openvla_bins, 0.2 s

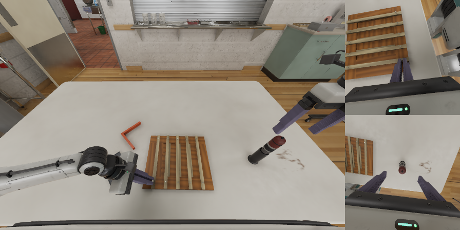R 413 48 383, 0 67 75, 100 0 0, 114. L -97 282 493, 48 59 64, -2 74 -67, 6. Base. Head 0 48. Camera 592, 0 -67 -74

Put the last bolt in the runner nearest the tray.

128 128 128 128 128 128 227 128 129 129 128 128 128 0 128 128 128 128 128
